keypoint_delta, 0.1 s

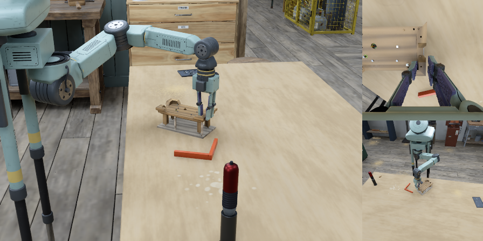R 87 665 1556, 0 100 0, 86 0 -51, 25. Base. Camera 760, 0 41 91, 100 0 0

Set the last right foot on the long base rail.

R500498500496500502504500498 B500500500
